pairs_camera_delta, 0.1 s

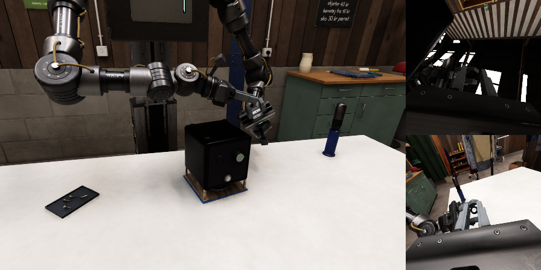R 149 -110 705, 95 23 19, 8 40 -91, 17. L 161 -91 716, -28 -27 -92, 87 -47 -13, 31. Base. Camera 447, 2 -92 -40

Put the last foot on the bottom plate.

R: position x=-2 y=+0 z=-1 rotation rx=+0.0 ry=+0.0 rz=+0.1 grip=-17 | L: position x=+1 y=+1 z=+2 rotation rx=+0.1 ry=+0.0 rz=+0.0 grip=-1 | base forward=+0 left=+0 turn_left=+0.0
